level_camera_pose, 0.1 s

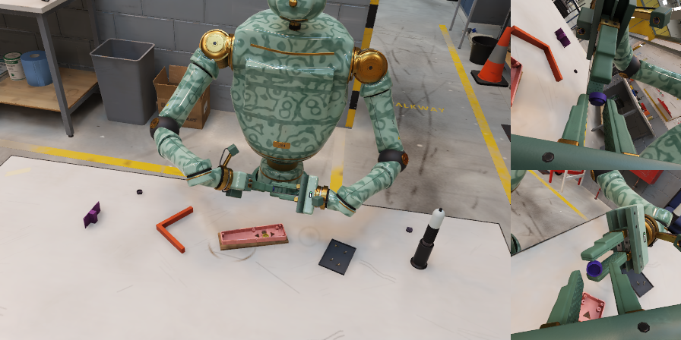R 65 817 979, 87 42 24, 46 -57 -68, 32. L 96 830 990, -97 5 25, 14 -71 69, 19. Base. Camera 1739, 3 61 79, 100 -5 0
R516704495587542524546443432032 L524707498403505525514429569019 B500500500

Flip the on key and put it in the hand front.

R517705495587542525547443432032 L524707498403504525514429569015
